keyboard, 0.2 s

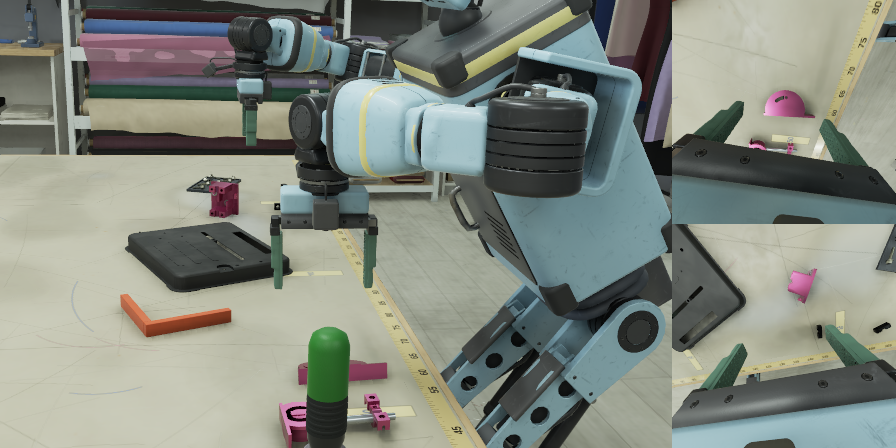R -173 300 1698, 0 100 -1, -17 1 99, 110. L -4 365 1006, 2 100 -3, 100 -2 7, 107. Base. Camera 488, 1 28 96, 100 -4 0

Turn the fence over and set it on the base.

L> d8 f27 s20 q6
